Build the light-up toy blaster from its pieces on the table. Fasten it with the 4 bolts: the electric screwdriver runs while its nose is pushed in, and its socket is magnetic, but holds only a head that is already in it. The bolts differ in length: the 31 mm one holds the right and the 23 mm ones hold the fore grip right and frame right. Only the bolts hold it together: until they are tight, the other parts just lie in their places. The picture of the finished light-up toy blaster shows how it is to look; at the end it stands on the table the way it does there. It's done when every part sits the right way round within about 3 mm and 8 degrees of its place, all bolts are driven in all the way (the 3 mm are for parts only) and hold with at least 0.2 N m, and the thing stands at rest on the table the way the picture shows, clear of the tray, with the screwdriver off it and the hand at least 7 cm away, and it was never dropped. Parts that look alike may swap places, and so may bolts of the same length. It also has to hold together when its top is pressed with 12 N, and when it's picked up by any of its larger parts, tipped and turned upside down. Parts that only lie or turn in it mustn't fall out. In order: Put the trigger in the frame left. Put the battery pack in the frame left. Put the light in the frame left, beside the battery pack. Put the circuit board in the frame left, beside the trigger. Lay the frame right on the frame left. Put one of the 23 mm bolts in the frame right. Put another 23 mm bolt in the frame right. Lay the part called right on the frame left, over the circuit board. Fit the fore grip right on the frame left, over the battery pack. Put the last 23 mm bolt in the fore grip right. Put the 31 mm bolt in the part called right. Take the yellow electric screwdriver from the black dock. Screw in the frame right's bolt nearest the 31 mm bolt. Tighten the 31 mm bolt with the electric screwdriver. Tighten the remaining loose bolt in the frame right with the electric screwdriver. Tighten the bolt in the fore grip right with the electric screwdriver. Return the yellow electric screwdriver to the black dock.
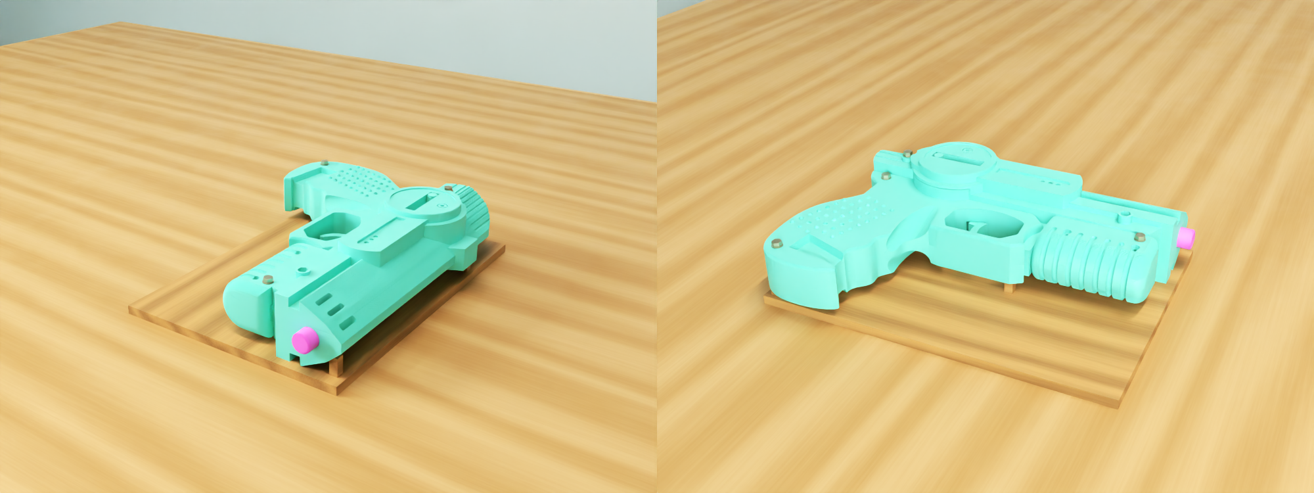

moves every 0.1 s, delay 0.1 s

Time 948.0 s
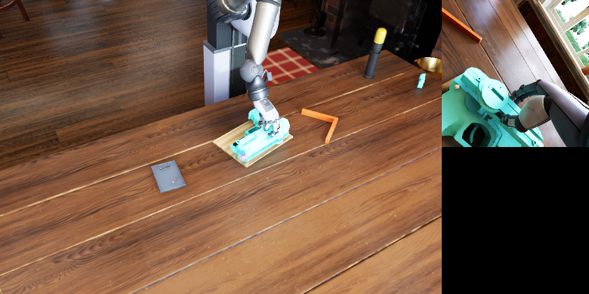C542 R540701497492599506566510426026t512519604i520557606m505557605r492536547e540599558

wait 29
Ri499489497
hold
hold
hold
hold
hold
hold
hold
R501502503
R502505505500501499500
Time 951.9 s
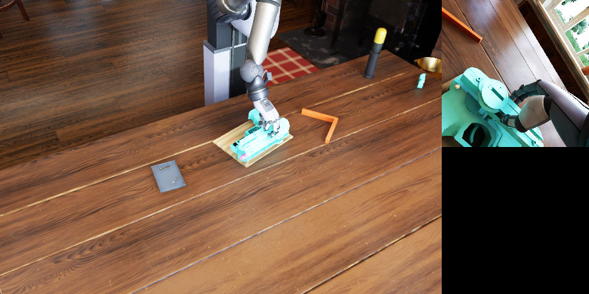C542 R540701497492599506566510426026t512519604i520557606m505557605r492536547e540599558

R502506506500502499500
R501505505
R501502503499501500500
R501500502
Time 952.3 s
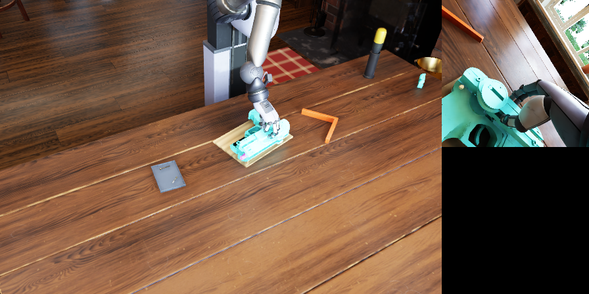C542 R541703499493600507565510425026t512519604i520557606m505557605r492536547e540600558

hold
hold
Rt503521494
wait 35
R500499501
R499500501500500499500
